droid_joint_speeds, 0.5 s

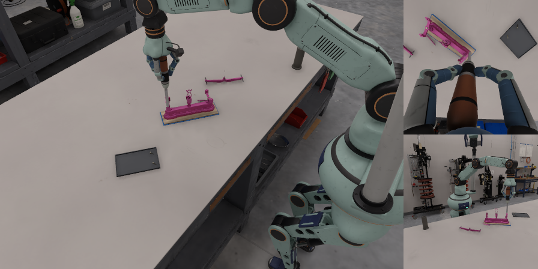R joints -17 47 47 -3 79 -44, 612 186 228, -2 -2 -100, 48 88 -3, 22, tips 0 -26 145, 14 6 143, -14 7 143. Torso joints 253. Base. Camera -13 787 836, 42 -55 -73, -80 -60 -1

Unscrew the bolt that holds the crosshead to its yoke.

[-0.02, -0.09, 0.18, -0.04, -0.14, -1.66, 0.95, 0.000, 0.000, 0.000, 0.000, 0.000, 0.000, 0.000, 0.000, 0.000, 0.000, 0.000, 0.000, 0.000]
